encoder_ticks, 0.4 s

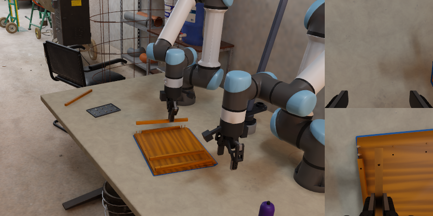R joints 27 -3 132 129 91 47, 341 -127 859, 0 -1 -100, 34 94 -1, 10. L joints -3 -12 131 119 90 -18, 420 304 910, 0 0 -100, -26 -97 0, 85. Camera 1157 989 1547, -51 -75 -43, -83 55 4
2358,2019,3547,3515,3080,2586,10,2018,1907,3539,3400,3077,1848,85

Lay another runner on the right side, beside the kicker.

2400,2086,3520,3558,3072,2571,0,2017,1908,3538,3399,3075,1847,85
